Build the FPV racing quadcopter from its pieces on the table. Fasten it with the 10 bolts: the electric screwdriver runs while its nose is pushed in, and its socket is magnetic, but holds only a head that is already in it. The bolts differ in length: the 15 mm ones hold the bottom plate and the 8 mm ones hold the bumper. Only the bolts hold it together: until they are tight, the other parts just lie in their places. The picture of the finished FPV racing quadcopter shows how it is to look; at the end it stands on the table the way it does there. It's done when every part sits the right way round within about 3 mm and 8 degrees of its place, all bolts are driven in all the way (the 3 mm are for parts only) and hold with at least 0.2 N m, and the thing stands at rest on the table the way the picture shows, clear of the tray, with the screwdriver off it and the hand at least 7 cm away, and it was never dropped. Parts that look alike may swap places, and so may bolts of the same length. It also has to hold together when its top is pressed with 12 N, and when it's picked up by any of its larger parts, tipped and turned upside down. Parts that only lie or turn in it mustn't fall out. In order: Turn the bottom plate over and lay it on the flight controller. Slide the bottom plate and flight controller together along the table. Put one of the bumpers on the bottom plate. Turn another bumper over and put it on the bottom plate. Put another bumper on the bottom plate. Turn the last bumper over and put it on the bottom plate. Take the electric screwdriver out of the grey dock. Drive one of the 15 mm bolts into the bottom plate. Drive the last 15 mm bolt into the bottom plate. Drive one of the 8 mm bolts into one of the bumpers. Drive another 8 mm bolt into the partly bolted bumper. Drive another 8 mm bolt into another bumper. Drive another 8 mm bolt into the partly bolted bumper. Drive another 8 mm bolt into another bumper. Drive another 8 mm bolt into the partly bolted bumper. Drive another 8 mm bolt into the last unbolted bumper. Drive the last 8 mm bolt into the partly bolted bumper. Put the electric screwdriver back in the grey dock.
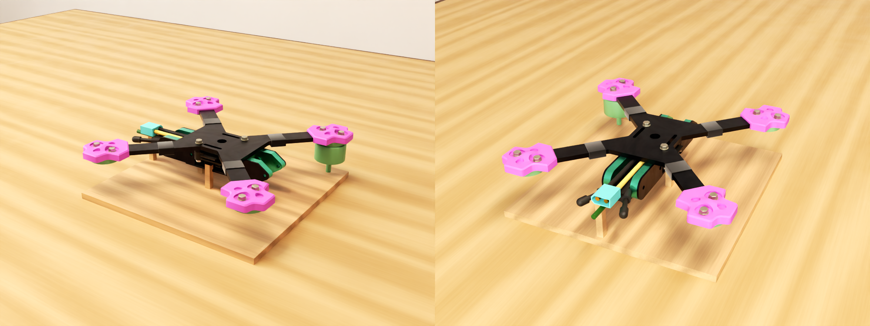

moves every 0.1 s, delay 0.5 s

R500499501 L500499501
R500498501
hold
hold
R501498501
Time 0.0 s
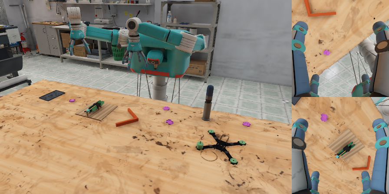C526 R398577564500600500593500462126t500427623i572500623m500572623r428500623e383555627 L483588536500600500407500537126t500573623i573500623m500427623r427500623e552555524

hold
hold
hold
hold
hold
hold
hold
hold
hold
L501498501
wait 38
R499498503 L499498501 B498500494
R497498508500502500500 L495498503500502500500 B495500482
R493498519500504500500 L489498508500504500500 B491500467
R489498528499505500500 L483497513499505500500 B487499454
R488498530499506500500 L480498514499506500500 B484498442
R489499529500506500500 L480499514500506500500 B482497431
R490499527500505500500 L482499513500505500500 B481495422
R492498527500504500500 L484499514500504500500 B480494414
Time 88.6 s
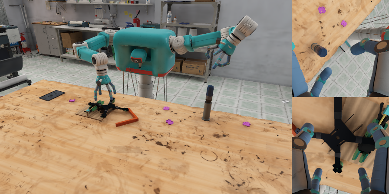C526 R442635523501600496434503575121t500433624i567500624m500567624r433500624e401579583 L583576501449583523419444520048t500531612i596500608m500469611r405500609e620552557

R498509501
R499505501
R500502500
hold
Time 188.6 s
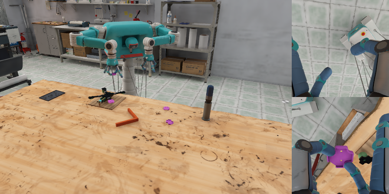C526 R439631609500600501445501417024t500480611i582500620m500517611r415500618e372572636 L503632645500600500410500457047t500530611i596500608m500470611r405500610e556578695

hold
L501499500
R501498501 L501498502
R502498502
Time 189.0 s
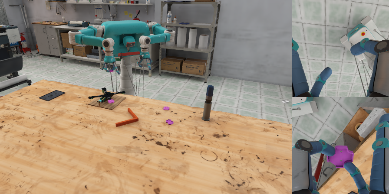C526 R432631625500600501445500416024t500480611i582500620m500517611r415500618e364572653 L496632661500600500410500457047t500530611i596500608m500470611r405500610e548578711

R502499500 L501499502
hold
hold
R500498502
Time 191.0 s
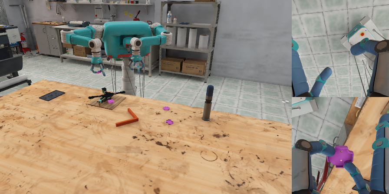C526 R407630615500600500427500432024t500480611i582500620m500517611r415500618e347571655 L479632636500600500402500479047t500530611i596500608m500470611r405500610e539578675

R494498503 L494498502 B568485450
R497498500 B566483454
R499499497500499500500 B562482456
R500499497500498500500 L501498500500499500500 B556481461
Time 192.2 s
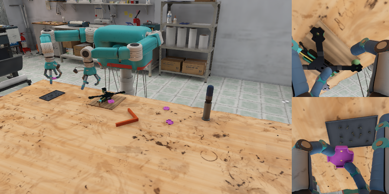C526 R338631584501600501401501484024t500480611i582500620m500517611r415500618e313571652 L408633561500600501407500537047t500530611i596500608m500470611r405500610e481578561

R497498505500501500500 L497498503500501500500
R491499513 L489499505500502500500
R494499510499502500500 L492499504500502500500
hold
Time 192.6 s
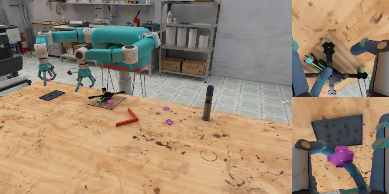C526 R337631572501600500402501479024t500480611i582500620m500517611r415500618e314572639 L409633553501600501406500533047t500530611i596500608m500470611r405500610e483578551

L501498501
R501499499
R502499498 L502499499
R500499500 L500499500 B500500500
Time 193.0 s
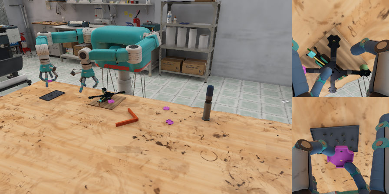C526 R337631573500600501402500479024t500480611i582500620m500517611r415500618e313572641 L409632553500600501405500533047t500530611i596500608m500470611r405500610e481578551

hold
R499498502
L501498501
hold
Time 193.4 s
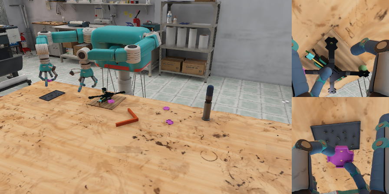C526 R337631574500600500402500481024t500480611i582500620m500517611r415500618e313572642 L408632554500600501406500534047t500530611i596500608m500470611r405500610e480578551

hold
hold
Rm500493496
hold
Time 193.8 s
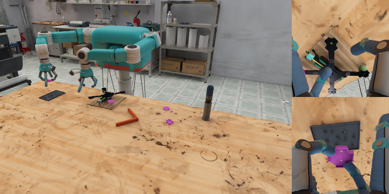C526 R336631574500600500402500481024t500480611i582500620m500517611r415500618e313572643 L407632554500600501406500534047t500530611i596500608m500470611r405500610e480578551

hold
hold
hold
hold
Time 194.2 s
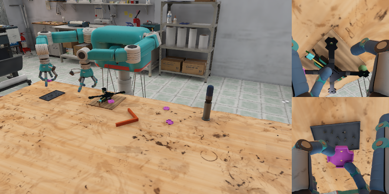C526 R336631574500600500402500481024t500480611i582500620m500517611r415500618e313572643 L408632554500600501406500534047t500530611i596500608m500470611r405500610e480578551

hold
hold
hold
hold
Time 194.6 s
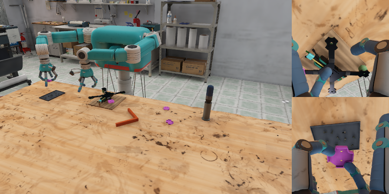C526 R336631574500600500402500481024t500480611i582500620m500517611r415500618e313572643 L408632554500600501406500534047t500530611i596500608m500470611r405500610e480578551

hold
hold
hold
hold
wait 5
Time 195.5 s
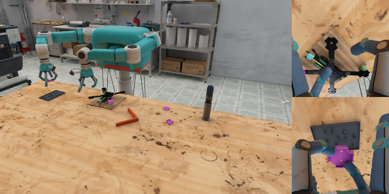C526 R336631574500600500402500481024t500480611i582500620m500517611r415500618e313572643 L408632554500600501406500534047t500530611i596500608m500470611r405500610e480578551

R501498501 L500498500500499501500
R501494501 L499497499502495504500
R502490500499500498500 L497495497504490507500
R505487497498500495500 L494493495508484512500
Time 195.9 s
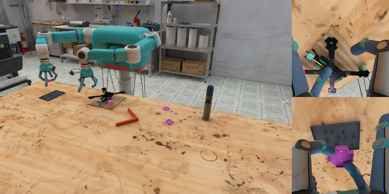C526 R336631574500600500402500481024t500480611i582500620m500517611r415500618e313572643 L408632554500600501406500534047t500530611i596500608m500470611r405500610e480578551

R508487495496500491500 L491491494512479516500
R513490491494500487500 L491491492515476517500
R516493488493500484500 L490490492517475517500
R516495487493500482500 L489490492519475516500
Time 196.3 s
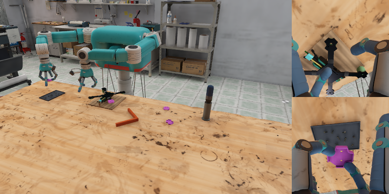C526 R337629574501600500402501481024t500480611i582500620m500517611r415500618e313571643 L407632553495600504404494527047t500530611i596500608m500470611r405500610e482579551

R516495487493500482500 L490490492521476515500
R517496488492500482500 L490491492523478514500
R518496488492500482500 L490490492525479514500
R517495488493500482500 L489490492526480513500
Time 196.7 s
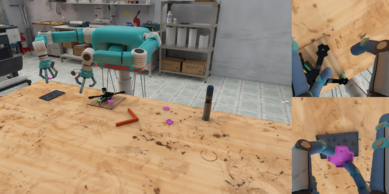C526 R342625570519598492403517480024t500480611i582500620m500517611r415500618e312572644 L402628550467593518406469490047t500530611i596500608m500470611r405500610e491585548

R517494488493500482500 L489491492527482512500
R517495489492500482500 L489492492529484512500
R517496489492500482500 L489492492530486511500
R518496487492500482500 L489492493531488511500
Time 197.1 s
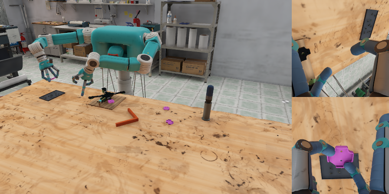C526 R350624564544588482411540477024t500480611i582500620m500517611r415500618e312578645 L397624546441574531424461447047t500530611i596500608m500470611r405500610e497595549

R518496486493500482500 L490492493531490510500
R518495487493500482500 L491492493531492509500
R518495488492500482500 L491492494528495508500
R518495488492500482500 L493495497521497506500
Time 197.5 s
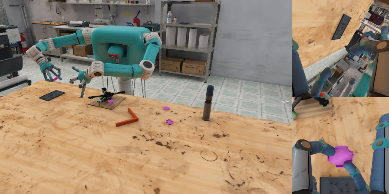C526 R357622559563573474423557472024t500480611i582500620m500517611r415500618e313584645 L392621543423550539444476420047t500530611i596500608m500470611r405500610e499602552

R518496487493500482500 L495496498513498504500
R518496487493500482500
R518496487493500482500 L500498501501500501500
R517496488493500483500
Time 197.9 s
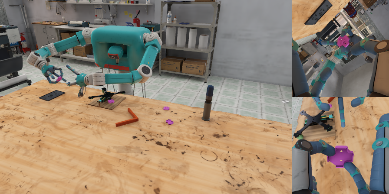C526 R366619552582547467443574464024t500480611i582500620m500517611r415500618e317597642 L387617539412516544458513410047t500530611i596500608m500470611r405500610e493612558

R516497489493501485500
R512497492495501488500
R508498496497500492500
hold
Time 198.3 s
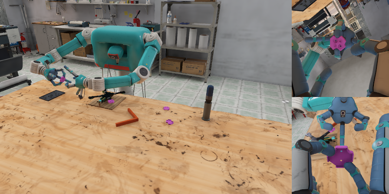C526 R373618547590523464462582457024t500480611i582500620m500517611r415500618e322605639 L386616539410507544459522412047t500530611i596500608m500470611r405500610e491613560

hold
hold
hold
hold
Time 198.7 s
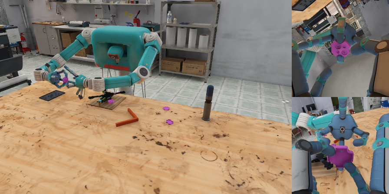C526 R379616542593500463479584449024t500480611i582500620m500517611r415500618e332615635 L386616539410507544458522412047t500530611i596500608m500470611r405500610e491613560

hold
hold
hold
hold
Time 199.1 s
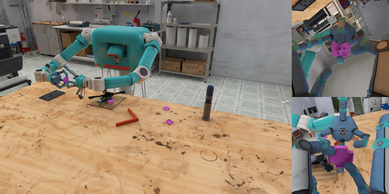C526 R379616542593500463480584449024t500480611i582500620m500517611r415500618e332615635 L386616539410507544458522412047t500530611i596500608m500470611r405500610e491613560

hold
hold
hold
hold
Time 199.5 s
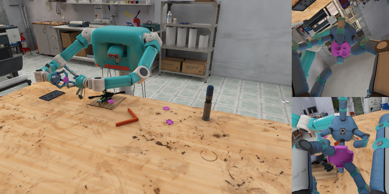C526 R379616542593500463480584449024t500480611i582500620m500517611r415500618e332615635 L386616539410507544458522412047t500530611i596500608m500470611r405500610e491613560

hold
hold
L500498501
L497499503500499501500
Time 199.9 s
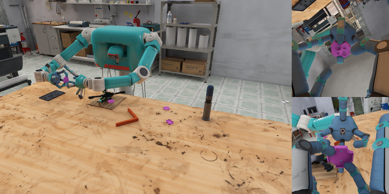C526 R379616542593500463480584449024t500480611i582500620m500517611r415500618e332615635 L386616539410507544458522412047t500530611i596500608m500470611r405500610e491613560

L493499505500497502500
L489499508501495503500
L485499510501494503500
L485500509501495503500
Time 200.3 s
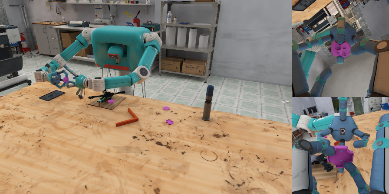C526 R379616542593500463480584449024t500480611i582500620m500517611r415500618e332615635 L386616539410507544458522412047t500530611i596500608m500470611r405500610e491613560

L487500506
R501498500 L491500504
L495499503
L498499502
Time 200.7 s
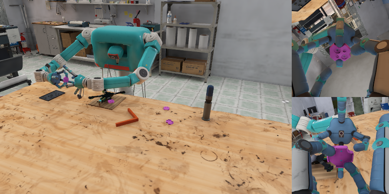C526 R379616542593500463480584449024t500480611i582500620m500517611r415500618e332615635 L382616541408504539462521410047t500530611i596500608m500470611r405500610e490616561

hold
hold
L500498501500499500500
hold
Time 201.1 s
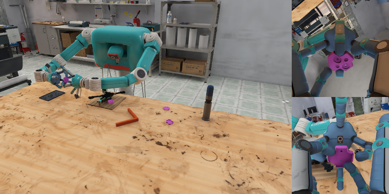C526 R379616542593500463480584449024t500480611i582500620m500517611r415500618e332615635 L377616543407502536465521409047t500530611i596500608m500470611r405500610e487617564

L501499501
hold
hold
hold
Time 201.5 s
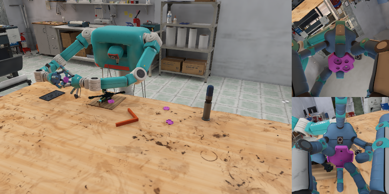C526 R379616542593500463480584449024t500480611i582500620m500517611r415500618e332615635 L376616543407502536465521409047t500530611i596500608m500470611r405500610e486617564

hold
Lt500499500m500502500
Lt500496500m500505500
hold
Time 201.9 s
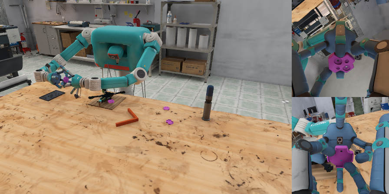C526 R379616542593500463480584449024t500480611i582500620m500517611r415500618e332615635 L376617543407502535466521409047t500530611i596500608m500470611r405500610e487617564

Lm500505500
Lt500494500m500502500
Lt500497499i499500501m500503498r499500499
Lt500496498i497500503m500506497r502500502
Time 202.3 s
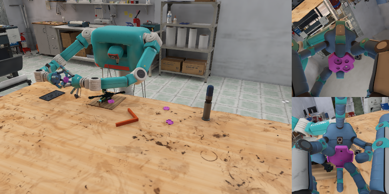C526 R379616542593500463480584449024t500480611i582500620m500517611r415500618e332615635 L376616543407502535466521409046t500530611i596500608m500470611r405500610e487617564

Li493500506m500507497r505500504
Lt500496498m500507497r507500505
Li493500505r506500505
Li494500504r506500504
